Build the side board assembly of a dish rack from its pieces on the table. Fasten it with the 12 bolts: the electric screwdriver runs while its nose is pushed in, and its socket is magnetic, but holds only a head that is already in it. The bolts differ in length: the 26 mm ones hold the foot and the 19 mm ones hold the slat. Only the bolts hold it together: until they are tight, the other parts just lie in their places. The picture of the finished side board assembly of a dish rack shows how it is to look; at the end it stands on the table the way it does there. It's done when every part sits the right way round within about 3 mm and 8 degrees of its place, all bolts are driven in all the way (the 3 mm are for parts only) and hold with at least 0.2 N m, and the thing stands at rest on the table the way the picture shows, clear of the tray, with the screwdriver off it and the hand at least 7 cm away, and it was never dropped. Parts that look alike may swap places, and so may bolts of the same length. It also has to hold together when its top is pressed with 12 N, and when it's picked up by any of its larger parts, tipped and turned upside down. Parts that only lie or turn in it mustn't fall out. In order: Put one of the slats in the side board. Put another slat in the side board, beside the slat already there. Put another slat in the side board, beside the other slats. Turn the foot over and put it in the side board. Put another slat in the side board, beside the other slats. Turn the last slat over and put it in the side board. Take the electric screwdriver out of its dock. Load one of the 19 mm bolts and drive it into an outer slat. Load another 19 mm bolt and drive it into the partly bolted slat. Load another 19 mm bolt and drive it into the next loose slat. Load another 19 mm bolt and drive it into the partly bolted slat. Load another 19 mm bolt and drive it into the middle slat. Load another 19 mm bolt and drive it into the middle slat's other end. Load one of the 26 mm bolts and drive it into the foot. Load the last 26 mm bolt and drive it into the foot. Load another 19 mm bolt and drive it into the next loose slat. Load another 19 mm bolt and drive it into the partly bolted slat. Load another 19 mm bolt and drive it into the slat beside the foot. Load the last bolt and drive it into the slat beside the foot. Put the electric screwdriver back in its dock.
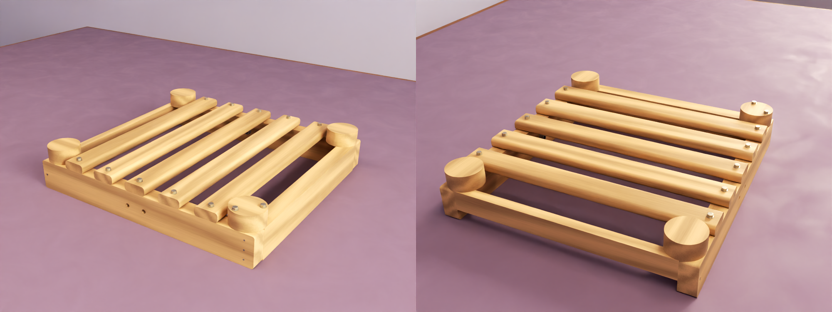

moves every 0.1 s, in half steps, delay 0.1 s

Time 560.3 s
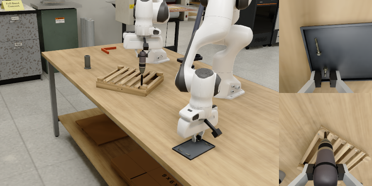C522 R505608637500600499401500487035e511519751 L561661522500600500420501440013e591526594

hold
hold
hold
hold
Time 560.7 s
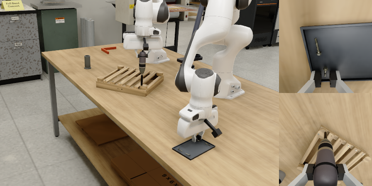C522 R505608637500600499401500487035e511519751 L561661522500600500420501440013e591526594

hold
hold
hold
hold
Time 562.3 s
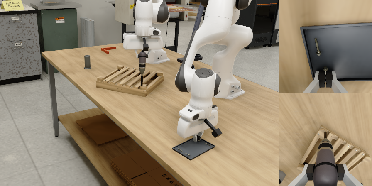C522 R505609637500600499401500487035e511519751 L561661522500600500420501440001e591526594

L502492501
L499482504502496501500
L493468518509484502500
R499508502 L484458534516470503500
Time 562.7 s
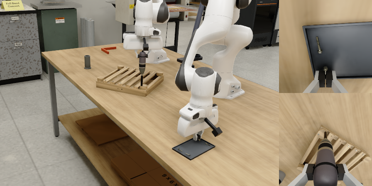C522 R505609637500600499401500487035e511519751 L561660522500600501420500439001e591525595

L476450556524452505500
L468450573534438506500
R502508501 L461452585543428503500
L457456592549424498500
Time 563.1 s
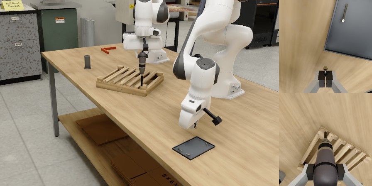C522 R505609637500600499401500487035e511519751 L557650533494599516444510417001e594518602

L454460595553424493500
L456464597556424490500
R500508500 L456468597560426483500
L456470597562430477500
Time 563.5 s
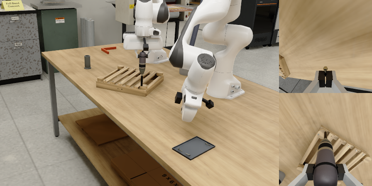C522 R505609637500600499401500487035e511519751 L548642553481588543497543410001e594513608

L456474597566436473500
R500508503 L456476597567440468500
L456480597568444464500
R500508500 L456482597571448461500
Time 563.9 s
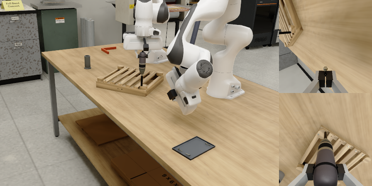C522 R505609637500600499401500486035e511519751 L539636572470568567546572448001e593512609

L459486597573456455500
L460488595575462454500
L458492594574468451500
R502510501 L457496592576474449500
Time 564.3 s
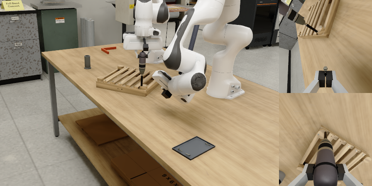C522 R505609637500600499401500487035e511519751 L530633592462540583578563505001e590515607

L455500591574482448500
L458502588568486453500
R500508500 L464504575553492464500
L473506561537496476500
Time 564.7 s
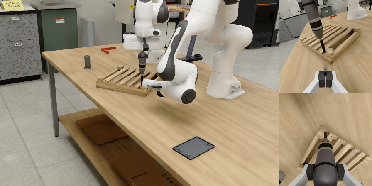C522 R505609637500600499401499487035e511519751 L521632611458510590590518540001e584521603

L483504541519498487500
L490502523507498495500
L495500509
R502506501
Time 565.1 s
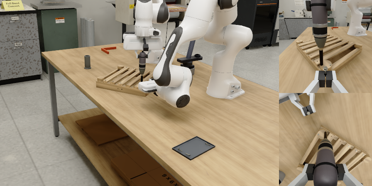C522 R505609637500600499401500487035e511519751 L517633621456500590590500544001e580524602

R500500503
R500496503
R500500500500496500500
R500498500500492500500
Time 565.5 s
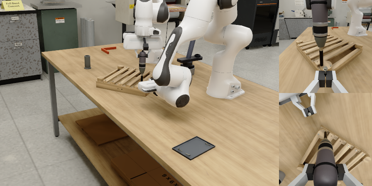C522 R505609637500600499401500487035e511519751 L517633621456500590590500544001e580524602

R500490500
R500482500500498500500
R501478498 L499500502
R501484498
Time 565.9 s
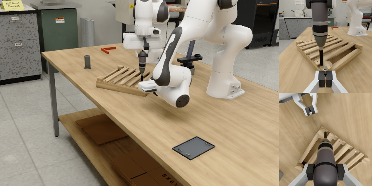C522 R505607637500600499401500484035e511518752 L517633621456500590590500544001e580524602

R500494500
hold
hold
hold
hold
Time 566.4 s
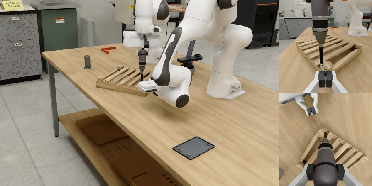C522 R505605637500600499401500483035e511518752 L516633621456500590590500544001e580524602

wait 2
R500494500
R500486500500498500500
R503476497500492500500
R507466492500486500500
R512460486500472500500
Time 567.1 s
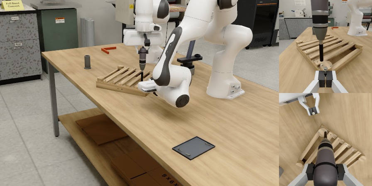C522 R506602637500600499402500480035e511517753 L516633621456500590590500544001e580524602

R514456481500460500500
R518456476500450500500
R522456471500444500500
R523458470500440500500
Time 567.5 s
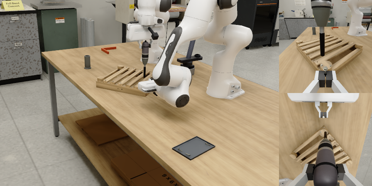C522 R510592632500600499416500445035e511519751 L516633621456500590590500544001e580524602

R523460470500438500500
R521464473500442500500
R521470476500448500500
R517482480500460500500
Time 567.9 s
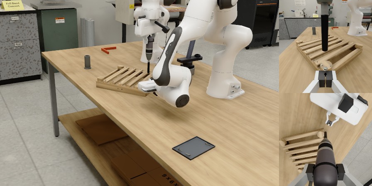C522 R514586627501600500443500418035e511523747 L516633621456500590590500544001e580524602

R512492486500472500500
R507500492500484500500
R504502495
R501502498
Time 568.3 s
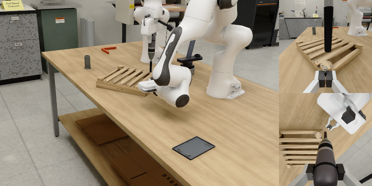C522 R516585624501600500460500409035e511526744 L516633621456500590590500544001e580524602

hold
hold
hold
hold
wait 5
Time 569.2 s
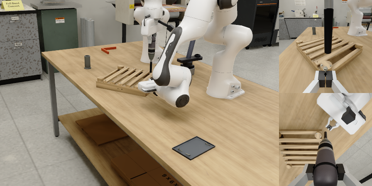C522 R516585624501600500459500409035e511526744 L516633621456500590590500544001e580524602

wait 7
R501502496
R501508490
R502514486
R503516484
R503512487
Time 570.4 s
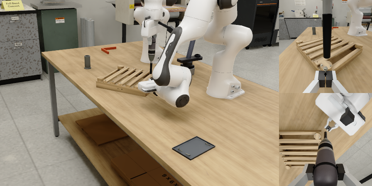C522 R516587622501600500459500409035e511528742 L516633621456500590590500544001e580524602

R502506494
R501502498
hold
R502502501
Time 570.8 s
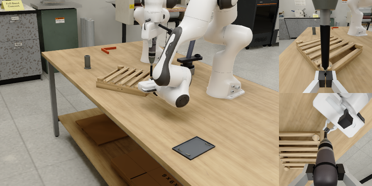C522 R517589621501600500459500409035e511530741 L516633621456500590590500544001e580524602

R500502500
R500502500
R500502500
R500502500
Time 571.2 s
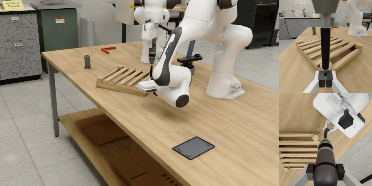C522 R517590621501600500459500409035e511530741 L516633621456500590590500544001e580524602

R500504500 L500498500
R500508500
R501512498
R500514500
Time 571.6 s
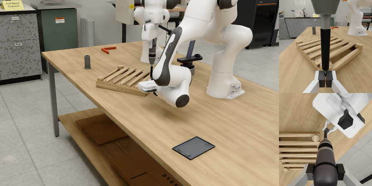C522 R517590620501600499459500409035e511530741 L517633621456500590590500544001e580524602

R500514500
R500512500 L500496500
hold
R500506500
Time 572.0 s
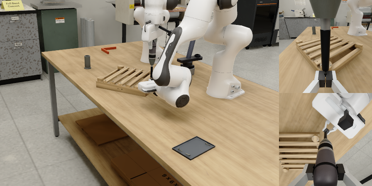C522 R517591620501600499459500409035e511530741 L517633621456500590590500544001e580524602

R499498502
R499498502
hold
hold
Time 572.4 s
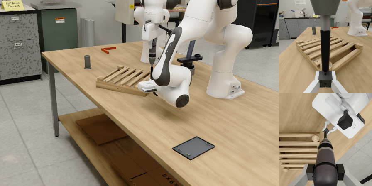C522 R517590620501600499459500409035e511530741 L517633621456500590590500544001e580524602

hold
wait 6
R500502500
R500500500
R499494502
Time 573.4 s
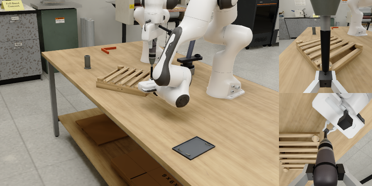C522 R517590620501600499459500409035e511530740 L517633621456500590590500544000e580524602

R500490503
R499484507
R499478510
R497476513 L500502500
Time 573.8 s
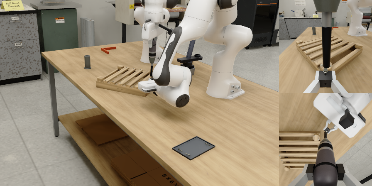C522 R517588621501600500459500409035e512530741 L517633621456500590590500544000e580524602

R497482513
R495488512
R496490507
hold
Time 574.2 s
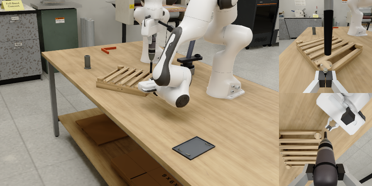C522 R516585624501600500459500409035e511526744 L517633621456500590590500544001e580524602

R499496502
hold
R500498500
hold
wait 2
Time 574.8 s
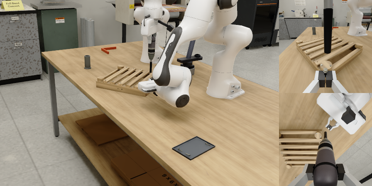C522 R516585624501600500459500409035e511526744 L517633621456500590590500544001e580524602

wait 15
R501502496
R504508490
R503514484
R504518480
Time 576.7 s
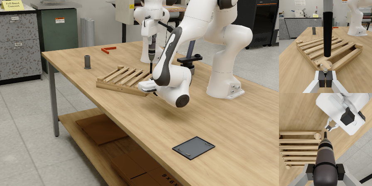C522 R516586623501600500459500409035e511527743 L517633621456500590590500544001e580524602

R503516484
R504510493
R501502498
hold
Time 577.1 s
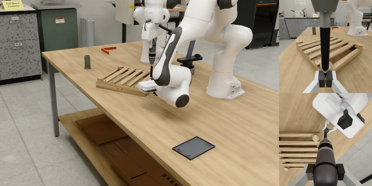C522 R517589620501600500459500409035e512531740 L517633621456500590590500544001e580524602

R500502500
R500502500
R502504501
R500504500
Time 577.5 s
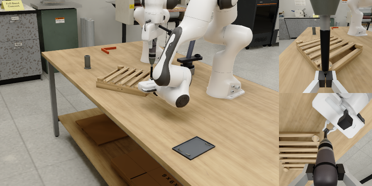C522 R517590620501600500459500409035e512531740 L517633621456500590590500544001e580524602

R500506500 L500498500
R500508500
R500512500
R501514498
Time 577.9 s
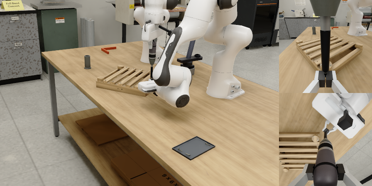C522 R517591620501600500459500409035e511531740 L517633621456500590590500544001e580524602

hold
hold
R499506502
R499498502
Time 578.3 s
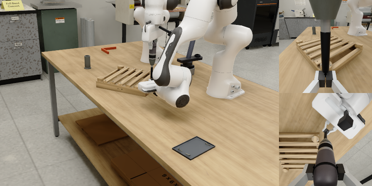C522 R517591620501600500459500409035e512531740 L517633621456500590590500544001e580524601

R500496500
R500500500
hold
hold
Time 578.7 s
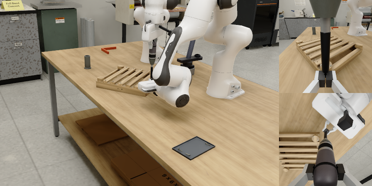C522 R517590620501600500459500409035e512531740 L517633621456500590590500544001e580524602

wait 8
L500500500500500500515
L500500500500500500510
hold
hold
L501500498
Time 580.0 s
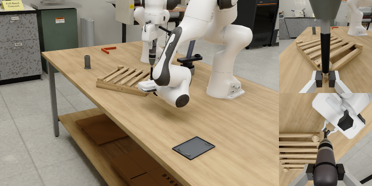C522 R517591620501600500459500409035e512531740 L516633621456500590590500544011e580524602

R500492500 L504500493
R496492505500502500500 L509500484498500499500
R484494515500510500500 L517498465494500495500
R468498528500520500500 L526494446489500491505
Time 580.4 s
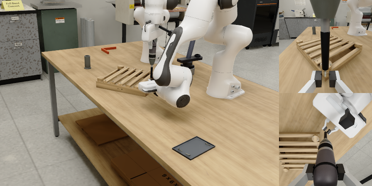C522 R517590620501600500459500409035e511531740 L517633619456501590590500544011e581524601

R448504542500530500500 L536490425481500486500
R433512556500538500500 L542490415473498479500
R424520566500544500500 L547492406466498476500
R423522568500546500500 L551498404464498474505
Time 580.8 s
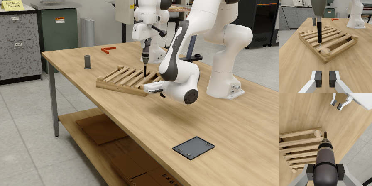C522 R507592628500600500441500419035e508523748 L524631605456516589589496545011e586519604

R428524565500544500500 L551502401463498473505
R435524557500538500500 L551506399464498471500
R451522542501528498500 L551508399463496473497
R466518526503516500500 L551514399463496473500
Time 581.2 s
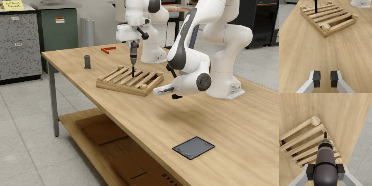C522 R492598642500600499419499442035e506515758 L535631584461546580587491548016e591513609

R487512512502508501500 L551516399461496474500
R497506503 L551520399461494474500
R503504500500500500500 L550520400461494474500
L550520403461494474500
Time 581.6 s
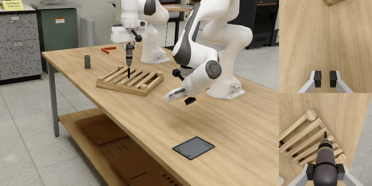C522 R488601645500600499414500449035e505514759 L547635560470575560583489555013e592512610

L550524403461492474500
R500496500 L551526401460492476500
L547530403462494477500
L547532403462492477500
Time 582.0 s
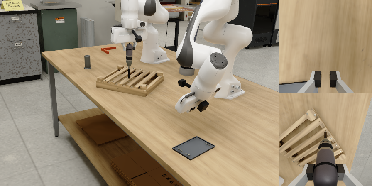C522 R488601645500600499414500449035e505514759 L557639542481590539578490561013e591514608

L547538406463492479500
L546542410463492481500
L538542422466494484500
L530540441475496486500
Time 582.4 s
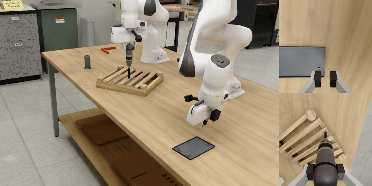C522 R488601645500600499414500449035e505514759 L567646522493599514573495568013e588519603

L517530462484498491500
L510522479488498495500
hold
L500506500498500499500
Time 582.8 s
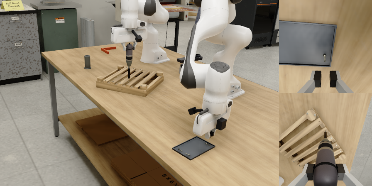C522 R488601645500600499414500449035e505514759 L571652513500600501571500570013e584524599

hold
hold
hold
hold
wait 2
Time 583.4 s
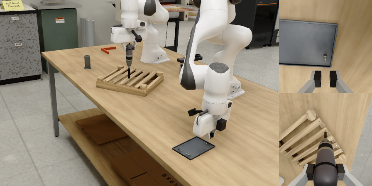C522 R488601645500600499414500449035e505514759 L571653513500600500571500570013e584525599

hold
hold
hold
hold
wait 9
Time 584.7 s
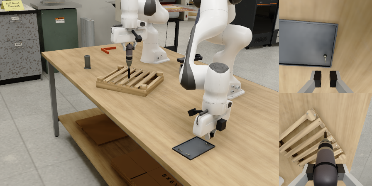C522 R488601645500600499414500449035e505514759 L571653513500600500571500570013e584525599

hold
hold
hold
hold
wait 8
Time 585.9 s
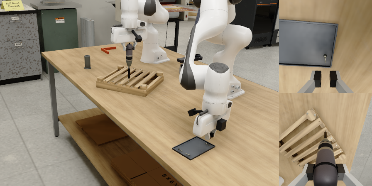C522 R488601645500600499414500449035e505514759 L571653513500600500571500570013e584525599

hold
hold
hold
hold
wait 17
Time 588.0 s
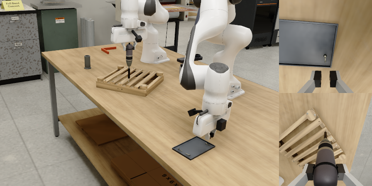C522 R488601645500600499414500449035e505514759 L571653513500600500571500570013e584525599

hold
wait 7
R500502500 L497508503504500495500
R499506502 L496518505508500491500
R499512502 L493528505510500488500
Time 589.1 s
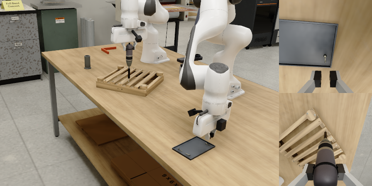C522 R488601645500600499414500449035e505514759 L571653513501600501571498570013e583525599

R499514502 L497528503509500489500
R499510502 L496522502
R499506502 L499514502
R499502502 L500508500
